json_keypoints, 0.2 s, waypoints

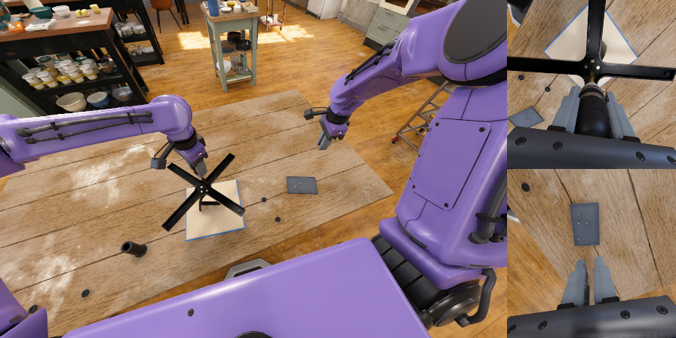R 460 -380 282, 1 0 -100, 98 -17 1, 13. L 459 71 307, 1 0 -100, 82 57 1, 34. Base. Camera 117 -19 752, 54 -15 -83, -27 -96 0
{"right": {"points": [459.5, -380.3, 401.9, 444.3, -377.1, 281.8, 476.5, -382.7, 282.0]}, "left": {"points": [457.6, 70.6, 426.7, 480.9, 86.3, 306.9, 436.3, 55.1, 306.5]}, "base": [0.0, 0.0, 0.000]}

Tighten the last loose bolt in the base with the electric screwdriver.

{"right": {"points": [460.5, -380.4, 401.6, 445.1, -377.1, 281.5, 477.4, -382.8, 281.7]}, "left": {"points": [458.2, 70.8, 422.8, 477.1, 83.5, 302.9, 440.5, 57.9, 302.7]}}
